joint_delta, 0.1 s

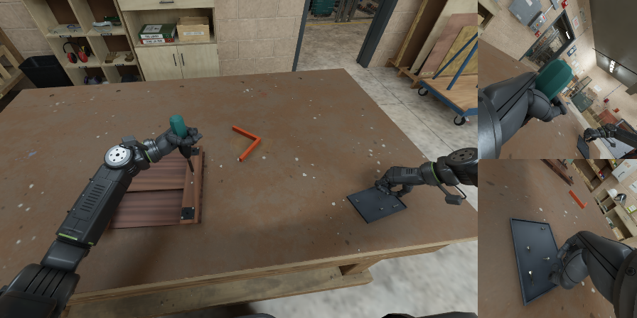R joints 77 79 -112 69 148 -50 -96, 431 -505 25, 1 0 -100, 58 81 0, 4, tips 14 27 90, 15 51 92, 6 37 62, -8 34 56, -18 33 50. L joints 30 25 -27 84 120 -46 8, 557 38 210, -26 -96 3, -96 26 -8, 0, tips 13 -38 97, 18 -20 92, 6 -34 63, -8 -32 62, -19 -31 61. Torso joints 691. Base. Camera 131 -11 598, 65 -8 -76, -12 -99 0

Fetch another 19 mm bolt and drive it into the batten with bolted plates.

R500500500500500500500501t500500499i500500499m500500499r500500499l500500500 L494500503496501495489500t509485493i503517482m500499496r500499493l501498490 B500500500
